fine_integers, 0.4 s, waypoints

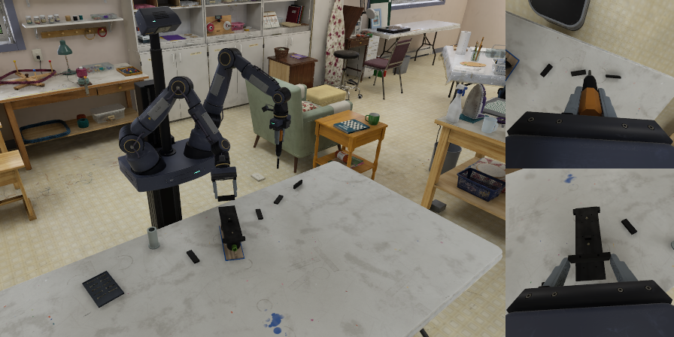R 478 41 165, 63 -30 -71, -43 -90 0, 74. L 402 400 302, -1 0 -100, -25 97 0, 28. Base. Camera 1646 -680 1081, -70 52 -50, 59 81 1
47791,4093,16537,26976,-6018,11020,7352,40165,40024,30237,3970,-31107,-46,2818,0,0,0

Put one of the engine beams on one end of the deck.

47726,4262,14038,26988,-6025,11020,6038,40164,40018,30325,3969,-31107,-60,0,-2,12,0
